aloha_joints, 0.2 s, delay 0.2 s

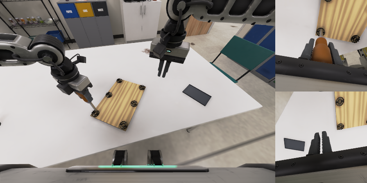R joints 108 33 -97 107 -75 88 -87, 401 -99 232, 0 0 -100, 34 94 0, 7. L joints 115 59 -120 128 -85 76 41, 341 225 151, -1 0 -100, -40 -92 0, 37. Torso joints 374. Base. Head 0 52. Camera 115 0 480, 62 0 -79, 0 -100 0
[2.003, 1.036, -2.095, 2.236, -1.481, 1.327, 0.722, 0.33, 1.879, 0.583, -1.694, 1.874, -1.307, 1.541, -1.520, 0.07, 0.374, 0.000, 0.000, 0.000, -0.002, 0.908]

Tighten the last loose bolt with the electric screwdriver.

[2.000, 1.034, -2.096, 2.233, -1.485, 1.325, 0.722, 0.24, 1.880, 0.584, -1.694, 1.875, -1.307, 1.541, -1.519, 0.08, 0.374, 0.000, 0.000, 0.000, 0.000, 0.906]
